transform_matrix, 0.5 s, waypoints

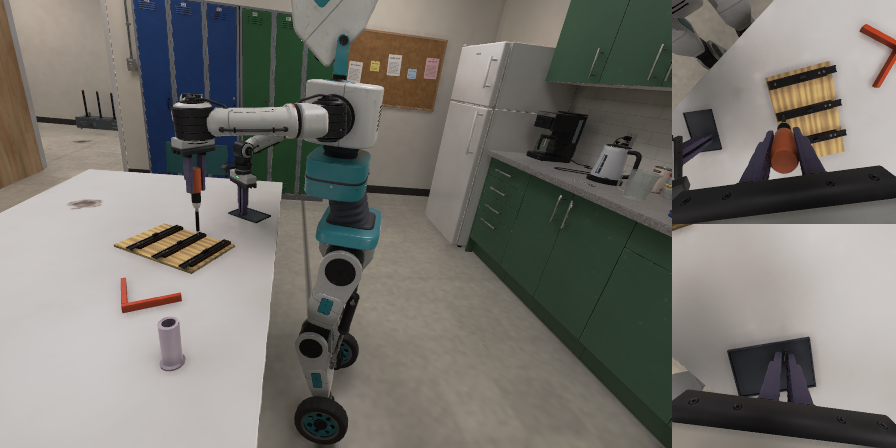R 439 -143 15, 0 0 -100, 80 -59 0, 10. L 483 128 191, 1 -1 -100, 31 95 0, 35. Base. Camera -106 1123 578, 11 -91 -40, -98 -16 11
right matrix: 0.595 0.804 0.001 0.439 0.804 -0.595 0.002 -0.143 0.002 0.000 -1.000 0.015; gripper: 0.010
left matrix: -0.950 0.311 0.014 0.483 0.311 0.950 -0.006 0.128 -0.015 -0.001 -1.000 0.191; gripper: 0.035
base: 0.000 0.000 0.000

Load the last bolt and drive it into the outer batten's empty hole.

right matrix: 0.594 0.805 -0.001 0.439 0.805 -0.594 0.005 -0.143 0.003 -0.004 -1.000 0.013
left matrix: -0.950 0.311 0.010 0.483 0.311 0.950 -0.005 0.128 -0.011 -0.001 -1.000 0.189; gripper: 0.025
base: 0.000 0.000 -0.001
